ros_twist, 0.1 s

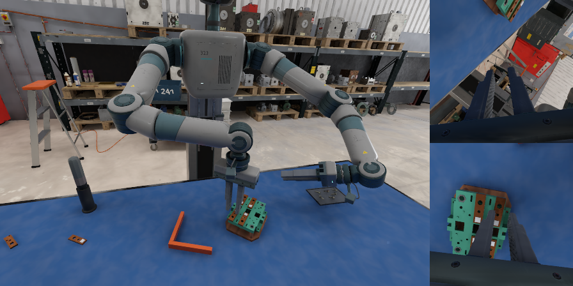R 618 -53 75, -1 1 -100, -66 -75 -1, 22. L 551 177 124, -60 -72 -34, 32 -61 72, 23. Base. Camera 1069 -253 551, -86 24 -44, 25 97 4

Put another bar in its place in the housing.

right_twist: {linear: {x: -0.015, y: -0.188, z: 0.072}, angular: {x: 0.00, y: -0.01, z: 0.68}}
right_gripper: {position: 0.026}
left_twist: {linear: {x: 0.000, y: 0.000, z: 0.000}, angular: {x: 0.00, y: 0.00, z: 0.00}}
left_gripper: {position: 0.023}
cmd_vel: {linear: {x: 0.000, y: 0.000}, angular: {z: 0.00}}
